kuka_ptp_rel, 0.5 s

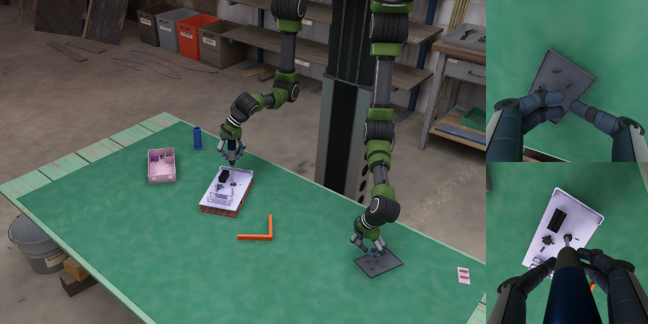R joints -11 -6 114 -25 -78 -140, 472 -188 189, 0 0 -100, -87 50 1, 26, tips 0 -21 144, 12 22 146, -12 21 146. L joints 35 17 64 23 -100 63, 450 460 44, -13 16 -98, 9 -98 -17, 6, tips 0 12 129, 12 -11 131, -12 -11 131. Torso joints 735. Base. Camera 1633 965 1231, -61 -57 -55, -68 73 -1

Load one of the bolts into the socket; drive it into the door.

R: PTP_REL {A1 -0.17, A2 0.43, A3 -0.74, A4 -0.11, A5 0.20, A6 0.27}
R: GRIP(11.0)
L: PTP_REL {A1 -0.02, A2 0.05, A3 -0.08, A4 -0.01, A5 0.03, A6 0.01}
L: GRIP(5.8)
